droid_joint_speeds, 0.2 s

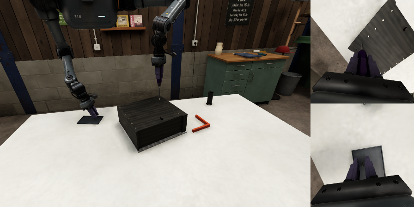R joints -28 -1 -9 92 -22 -54 134, 231 -83 33, 11 32 -94, 94 -33 0, 20. L joints 95 69 -125 121 -62 -14 3, 339 352 296, 1 0 -100, 70 -71 0, 27. Torso joints 639. Base. Camera 1208 74 581, -85 24 -46, 28 96 -2

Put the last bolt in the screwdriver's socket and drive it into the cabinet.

[0.01, 0.01, -0.01, -0.04, 0.00, 0.02, -0.03, 0.88, -0.02, -0.02, 0.00, -0.05, 0.03, 0.01, -0.03, 1.00, 0.000, 0.000, 0.000, 0.00]
